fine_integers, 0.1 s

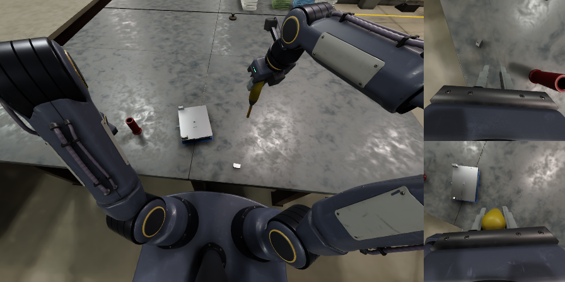R 478 -92 341, 35 20 -91, 48 -88 0, 34. L 336 512 81, 13 39 -91, 94 -33 0, 24. Base. Camera 40 8 691, 51 5 -86, 11 -99 0
47819,-9231,34054,-28828,-7326,-6059,3420,33555,51171,8128,-23285,-16417,-5005,2403,0,0,0

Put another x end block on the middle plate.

47795,-9205,34150,-28831,-7325,-6061,37,32711,54285,7698,-23657,-15052,-6141,2404,1,2,0
